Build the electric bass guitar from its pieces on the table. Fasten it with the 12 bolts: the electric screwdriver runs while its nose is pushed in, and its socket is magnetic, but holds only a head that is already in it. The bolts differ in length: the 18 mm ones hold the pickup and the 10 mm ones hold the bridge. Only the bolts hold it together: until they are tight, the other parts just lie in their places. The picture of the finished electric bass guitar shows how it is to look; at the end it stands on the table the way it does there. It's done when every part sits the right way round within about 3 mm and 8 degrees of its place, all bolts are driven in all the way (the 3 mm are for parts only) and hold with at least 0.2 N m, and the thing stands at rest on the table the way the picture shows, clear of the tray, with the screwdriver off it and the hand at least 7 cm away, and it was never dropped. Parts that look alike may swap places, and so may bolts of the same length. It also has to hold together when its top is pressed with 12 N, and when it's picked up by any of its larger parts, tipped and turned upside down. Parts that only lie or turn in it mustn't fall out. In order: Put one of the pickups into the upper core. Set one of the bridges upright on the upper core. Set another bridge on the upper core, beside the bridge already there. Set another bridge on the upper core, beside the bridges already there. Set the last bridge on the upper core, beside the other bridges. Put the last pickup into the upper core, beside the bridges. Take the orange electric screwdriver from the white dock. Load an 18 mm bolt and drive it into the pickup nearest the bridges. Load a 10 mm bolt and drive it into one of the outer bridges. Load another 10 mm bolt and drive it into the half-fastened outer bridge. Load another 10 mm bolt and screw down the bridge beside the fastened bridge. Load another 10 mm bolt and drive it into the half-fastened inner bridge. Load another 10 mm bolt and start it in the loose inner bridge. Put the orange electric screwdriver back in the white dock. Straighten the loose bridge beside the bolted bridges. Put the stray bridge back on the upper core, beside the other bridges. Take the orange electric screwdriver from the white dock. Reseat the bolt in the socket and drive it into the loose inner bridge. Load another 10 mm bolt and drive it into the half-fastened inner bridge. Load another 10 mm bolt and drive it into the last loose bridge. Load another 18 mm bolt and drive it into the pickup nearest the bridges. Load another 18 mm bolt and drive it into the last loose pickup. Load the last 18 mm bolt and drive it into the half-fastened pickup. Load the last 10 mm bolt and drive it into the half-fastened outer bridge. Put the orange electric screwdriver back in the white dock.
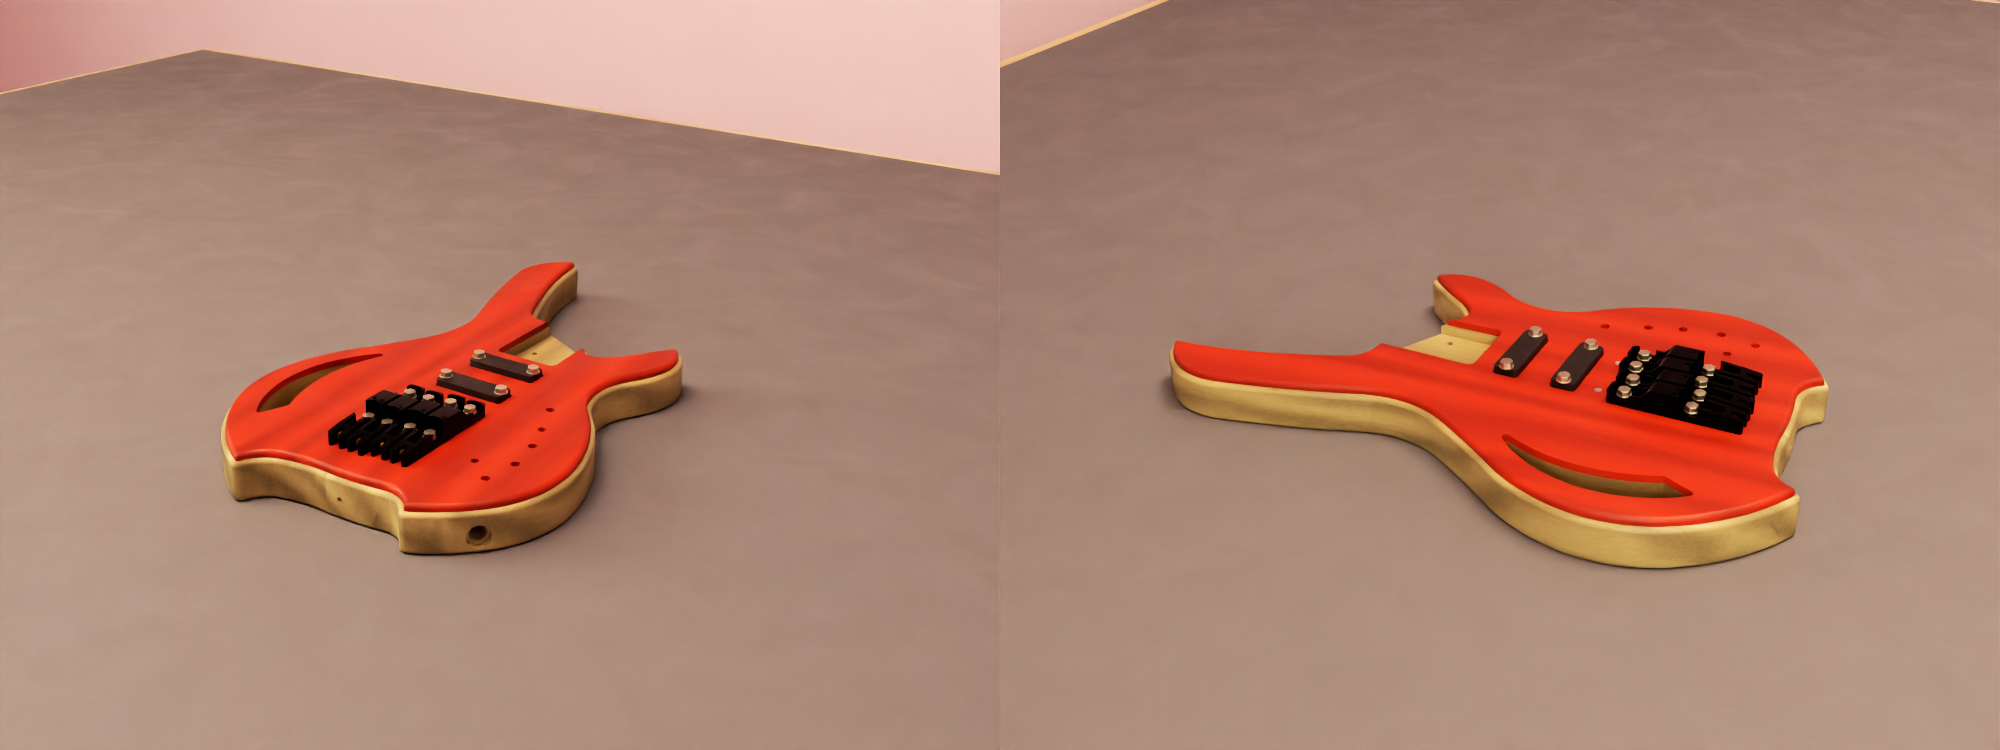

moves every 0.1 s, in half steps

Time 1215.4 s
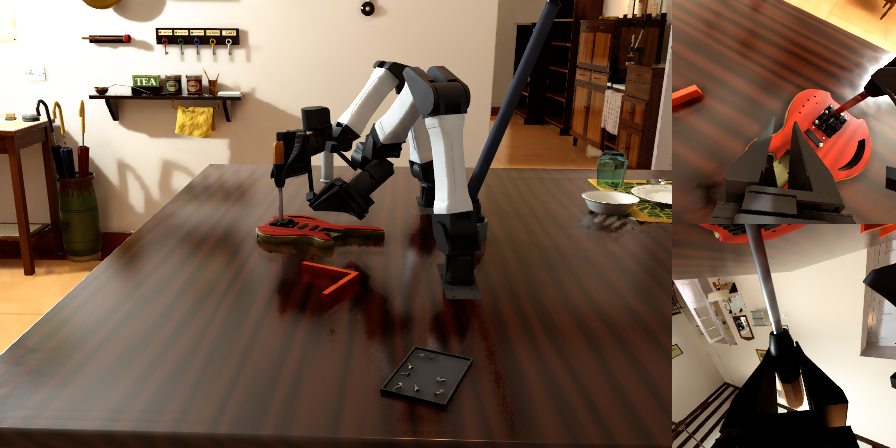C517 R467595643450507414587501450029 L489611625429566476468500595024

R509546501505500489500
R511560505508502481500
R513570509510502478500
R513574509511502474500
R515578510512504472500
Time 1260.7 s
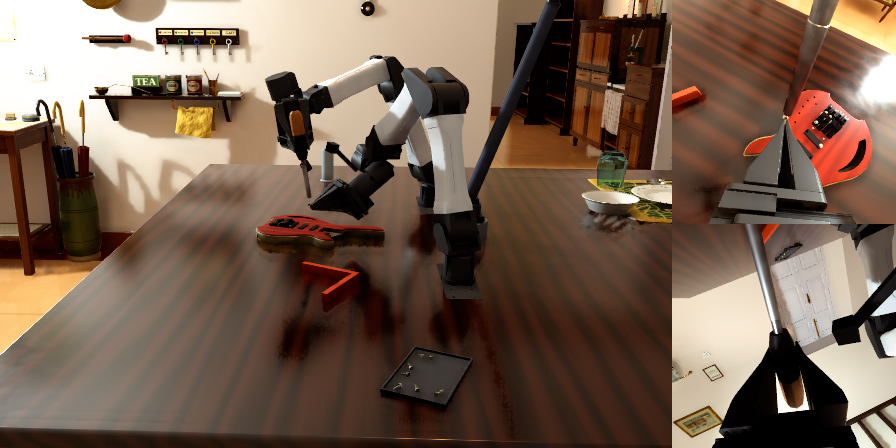C517 R483574620521509403597487519029 L489611625428564475468501595001

R500504500
R500502500
R500500500 L497498501
R500500500
R500502500 L497494501
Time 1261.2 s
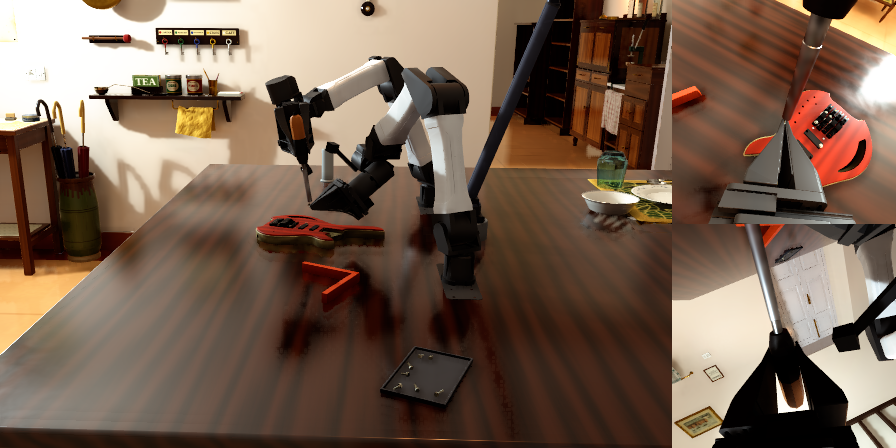C517 R484576621521509403597487519029 L489611625428564475468501595001

R498504499497498505500 L498492503499500504500
R497506501498498503500 L498488503
R497506501498498499500 L496484502500498507500
R497512501502498490500 L496482499
R499516502506498477500 L494480498500498510500
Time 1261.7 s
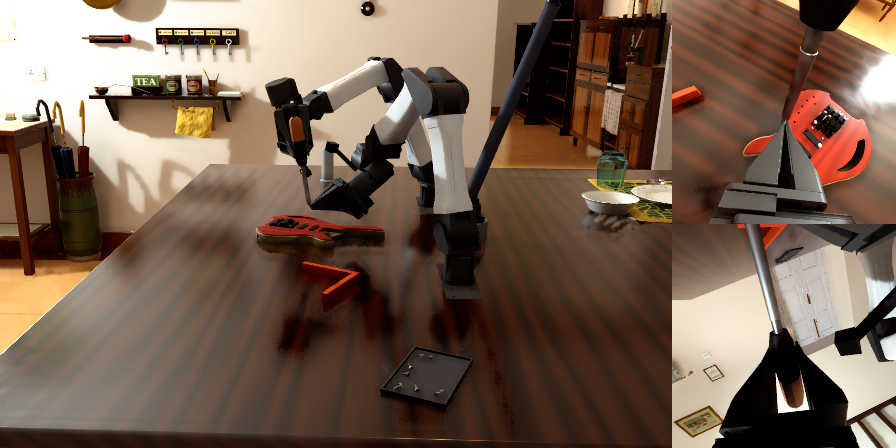C517 R483577621521509403597487520029 L489611626428565476468500595001

R496520499510498468500 L492478497
R490522498512498458500
R485524494515498450500
R482524495516498445500 L491476499501496513500
R480524494517498444500
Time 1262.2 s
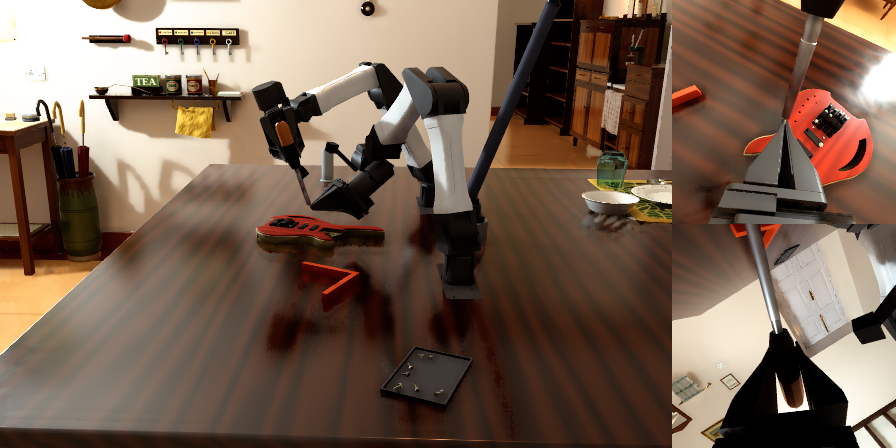C517 R478579619522509403593469518029 L489611626428565476468501595001

R480524494515498447500
R483522496512496455500
R490518498509496465500
R496514499 L490476498
R504510501504496483500
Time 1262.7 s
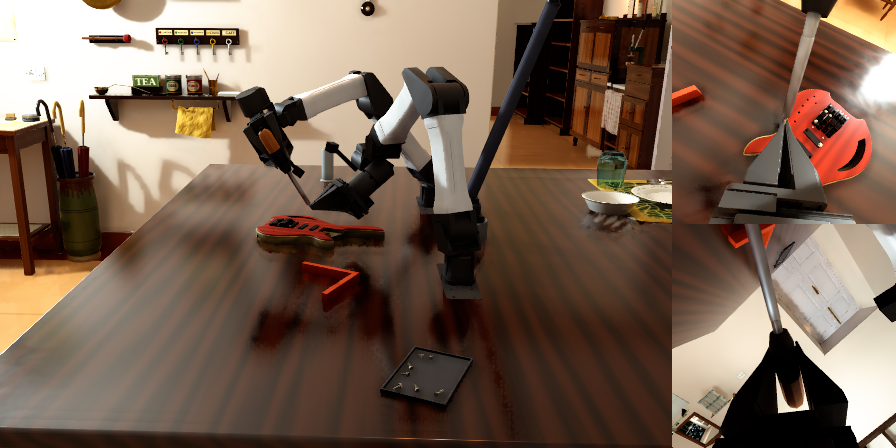C517 R473581617524510403586451516029 L489611626428565476468500595001

R508508503
hold
hold
hold
R510506502
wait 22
R512506501 L490474498
R514506500501496496500 L490472498500496514500
R516510499502496494500 L488464496500496517500
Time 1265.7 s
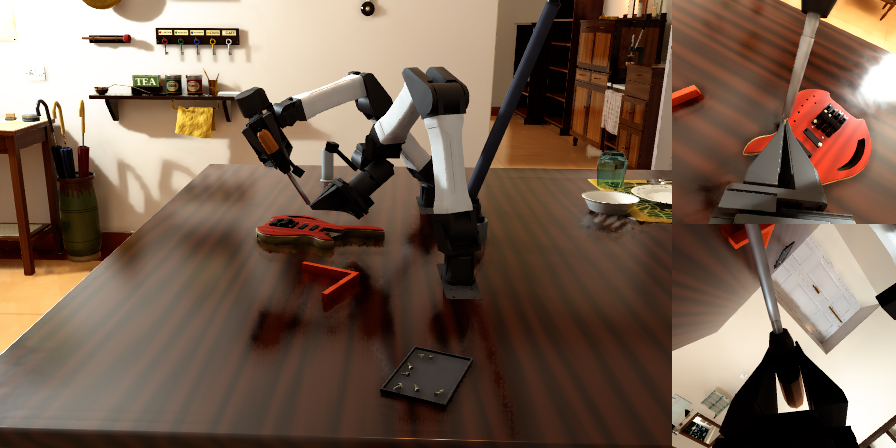C517 R473581618523510403585450515029 L489611626428565476468500595001

R518516498501494491500 L483456496500494522500
R520516499502494490500 L481448496499494526500
R522520500504494488500 L477442494499492529500
L476444496
L478448497
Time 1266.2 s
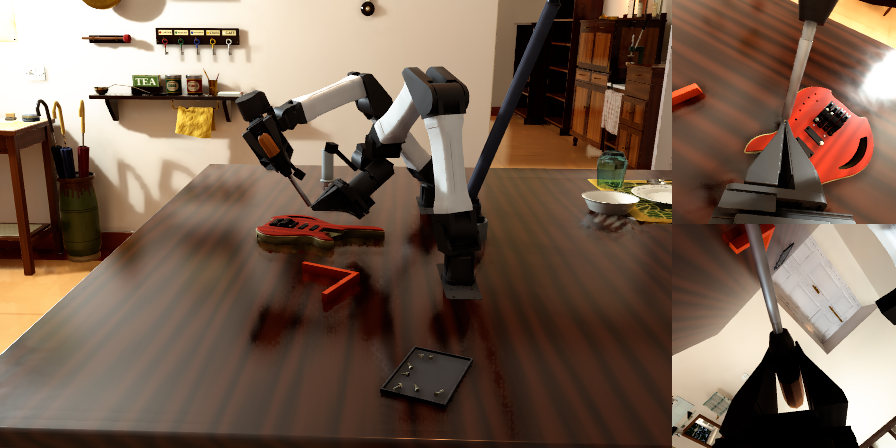C517 R474583617524510403584448516029 L489611626429566476468501595001

R513506502503496492500 L482458497500496524500
R508498503501496496500 L487470498499496519500
R505490503500498500500 L490476500499498516500
R503486502499498502500 L492482502498498513500
R504486501 L492484502499498512500
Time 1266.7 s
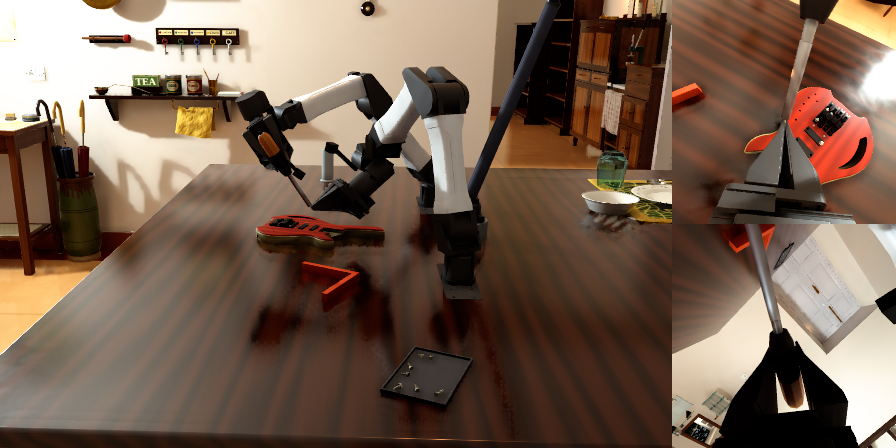C517 R474583617524510403585449516029 L489611626429566475468501595000

hold
hold
hold
hold
hold
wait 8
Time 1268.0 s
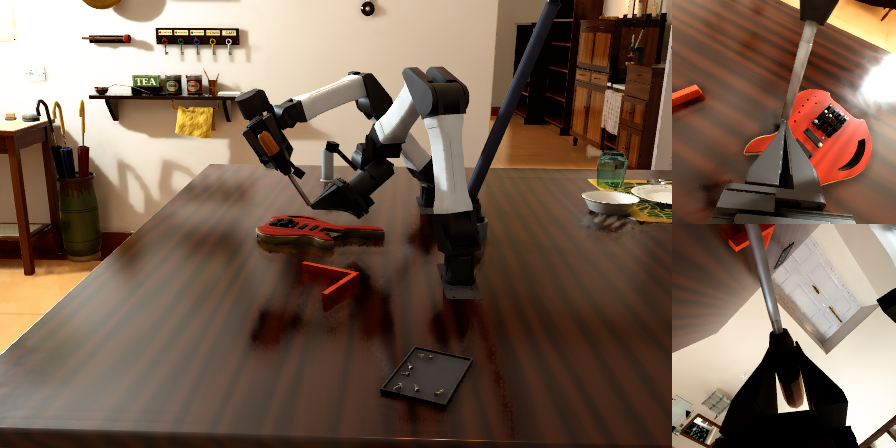C517 R474582617524510403585450516029 L489611626428565475468501595000

hold
hold
hold
hold
hold
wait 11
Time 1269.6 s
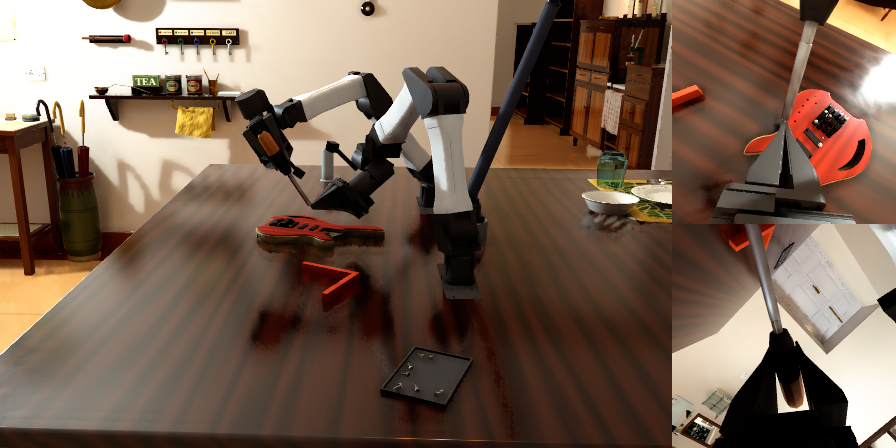C517 R473582617523510403585450515029 L489611626428565475468501595000

hold
hold
hold
hold
hold
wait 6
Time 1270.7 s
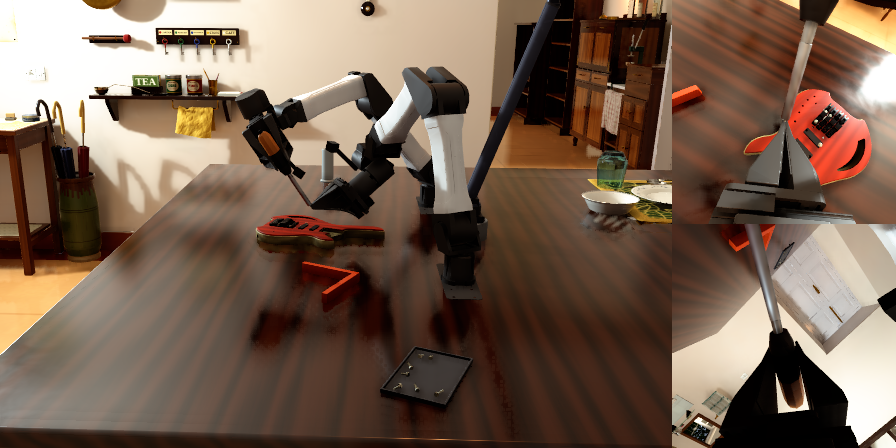C517 R473582617523510403585450515029 L489611626428565475468501595000

hold
hold
hold
hold
hold
hold
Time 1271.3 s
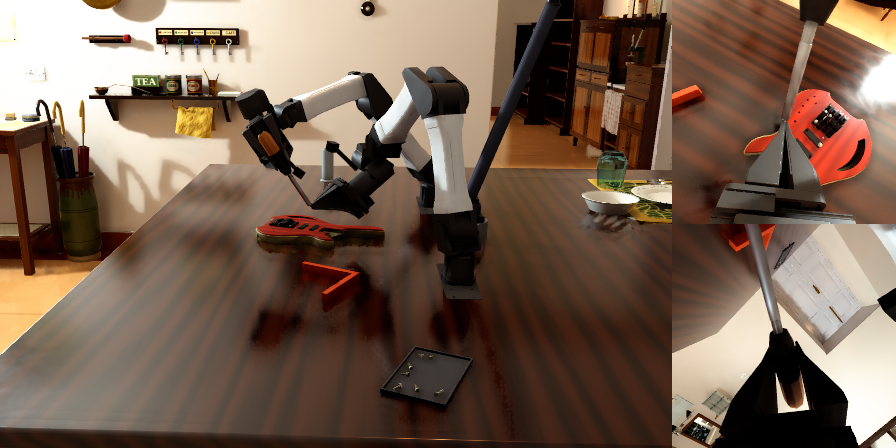C517 R473582617523510403585450515029 L489611626428565475468501595000

hold
hold
hold
hold
hold
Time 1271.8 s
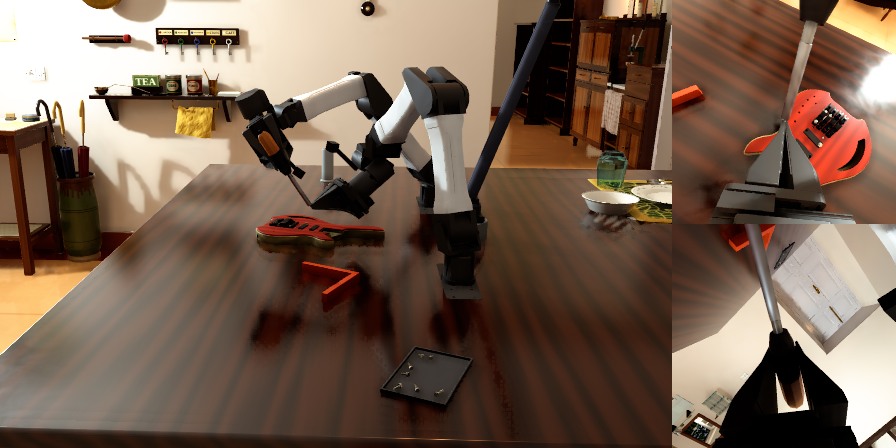C517 R473582617523510403585450515029 L489611626428565475468501595000

hold
hold
hold
hold
hold
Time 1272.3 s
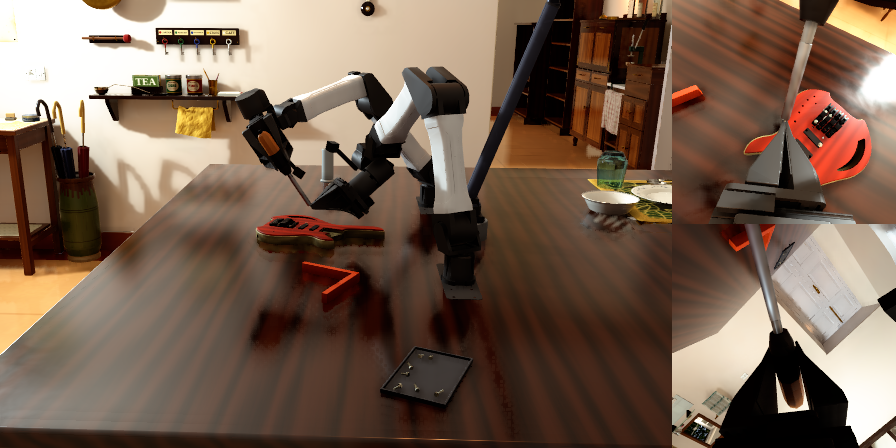C517 R473582617523510403585450515029 L489611626428565475468501595000

hold
hold
hold
hold
L494488501500500507524
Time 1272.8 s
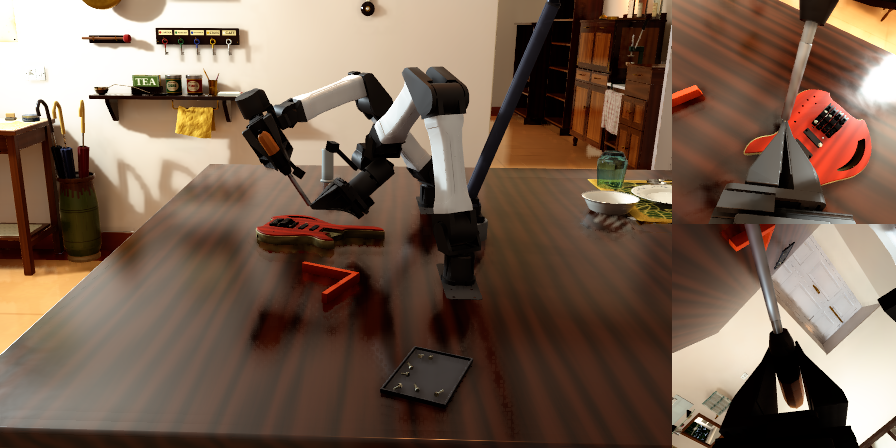C517 R473582617523510403585450515029 L489611626428565475468501595000

hold
R506492502499496502500 L494490501
R504490501498496503500 L496494502
L499498502501500503500
R502490501497498505500 L499500502
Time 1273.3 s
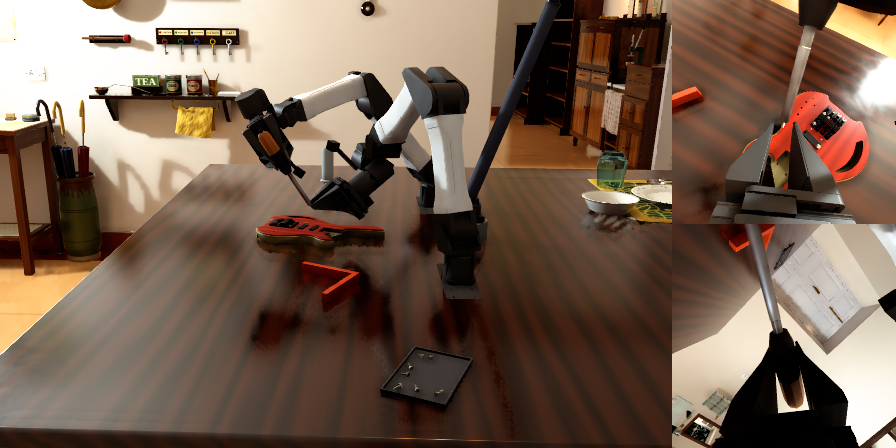C517 R474582618523511403585450515029 L489610626427564475468500595024

R497490501 L500502500500500500500
R487490501496502509500
R477488501495508518500
R467484506494518530500 L500502500
R461478514492530543500
R463468528491540555500
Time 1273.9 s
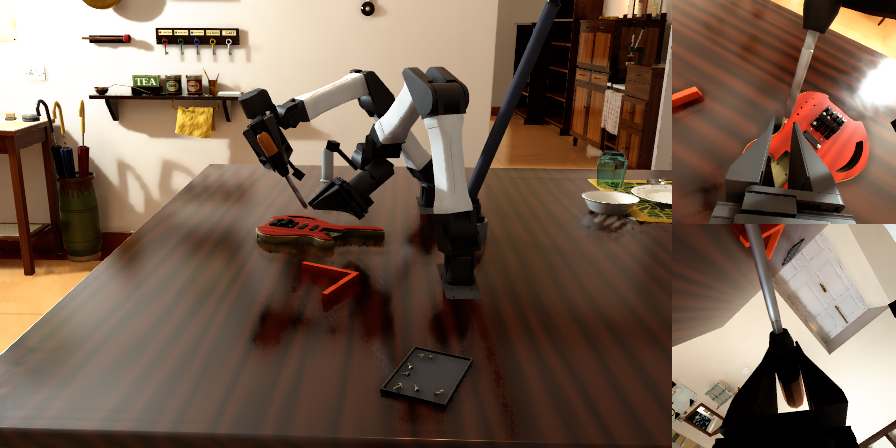C517 R471583620515512402589456508029 L489610626427564475468500595024

R468462539490548564500
R476464545492554568500
R481466545492556568500
R483466546493558566500
R484466547493558566500
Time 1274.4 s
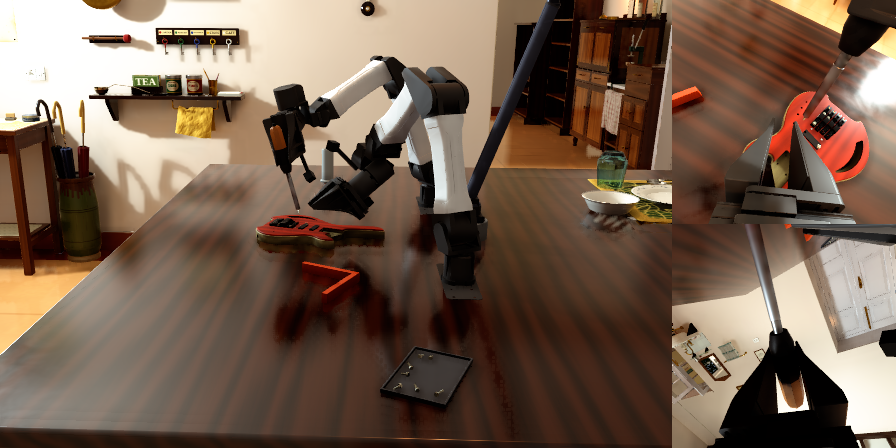C517 R473583629483513402596481481029 L489610626427564475468500595024

R487466547493556563500
R494470544492552560500
R498480538493542549500
R501488530495530538500
R497490522494520530500
